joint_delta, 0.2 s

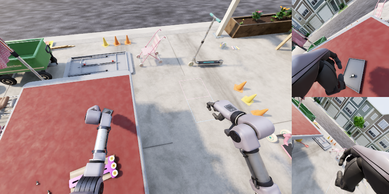R joints 0 38 122 38 -63 -1, 508 -359 1027, 26 0 -97, 91 35 24, 6, tips 16 31 108, 22 61 109, 5 43 74, -11 40 66, -27 38 60. L joints 17 0 74 -21 -60 37, 574 323 831, 0 0 -100, -85 -53 0, 6, tips 15 -31 108, 22 -61 109, 5 -44 74, -11 -40 66, -27 -37 59. Torso joints 528. Base. Head 0 58. Camera 229 0 1627, 53 0 -85, 0 -100 0

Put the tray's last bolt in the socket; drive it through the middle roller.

R500500500500500500501t500500500i500500500m500500500r500500500l500500500 L500500496499504502499t500500500i500500500m500500500r500500500l500500500 E501500
